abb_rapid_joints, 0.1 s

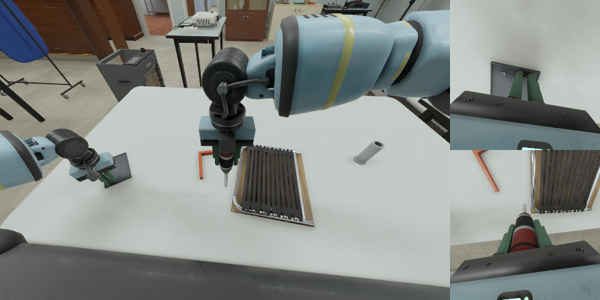R joints 139 9 -103 98 -68 79 79, 429 23 219, -4 0 -100, 8 -100 -1, 37. L joints 105 76 -100 99 83 -69 60, 444 471 15, 0 0 -100, -58 82 0, 11. Torso joints 394. Base. Head 5 50. Camera 196 6 534, 64 6 -76, 8 -100 0
T_ROB_R: MoveAbsJ [138.5,9.3,-102.6,97.9,-68.1,79.1,79.4], vmax, fine, tool0;
T_ROB_R: g_MoveTo 36.6;
T_ROB_L: MoveAbsJ [105.4,75.6,-99.8,99.4,83.0,-69.0,60.3], vmax, fine, tool0;
T_ROB_L: g_MoveTo 11.4;
Set_torso [394.3];
Set_base [0.0,0.0,0.0];
Set_head [4.9,49.7];

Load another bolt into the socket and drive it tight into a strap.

T_ROB_R: MoveAbsJ [137.4,4.3,-101.1,89.7,-68.2,81.6,70.6], vmax, fine, tool0;
T_ROB_R: g_MoveTo 25.1;
T_ROB_L: MoveAbsJ [105.6,75.7,-99.3,99.6,83.2,-69.8,55.4], vmax, fine, tool0;
T_ROB_L: g_MoveTo 0.0;
Set_base [0.1,-0.1,0.0];
